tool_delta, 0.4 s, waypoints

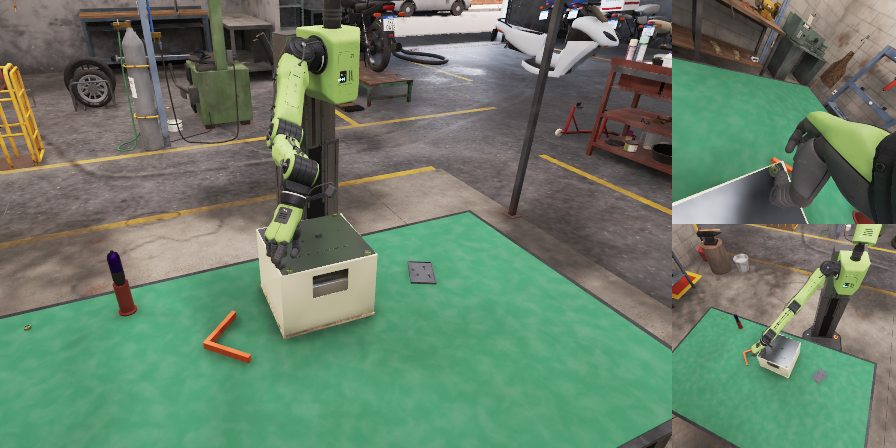R -110 621 899, 0 100 0, -43 0 -90, 17, tips 17 24 107, 17 69 108, 6 43 74, -10 40 66. Base. Camera 846, 0 49 87, 100 -1 0

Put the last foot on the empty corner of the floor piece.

R500500393500500500499t500500500i500500500m500500500r500500500 B500500500
